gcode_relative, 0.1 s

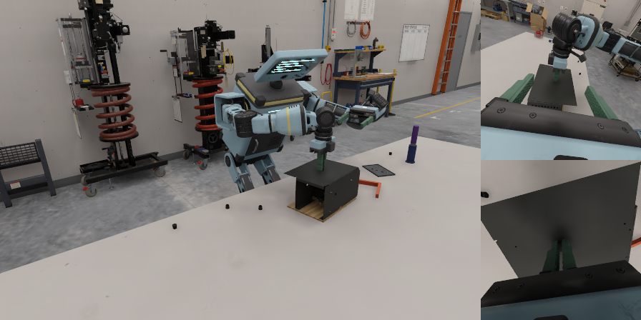R 607 -157 166, -1 0 -100, -16 99 0, 7. L 586 40 317, 8 -96 -27, -100 -8 0, 100. Base. Camera 1370 -1034 624, -79 50 -35, 55 83 -4

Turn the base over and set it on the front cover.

T1 G91 G1 X-0.8 Y0.6 Z0.2 A0.0 B0.0 C0.0 S0.0
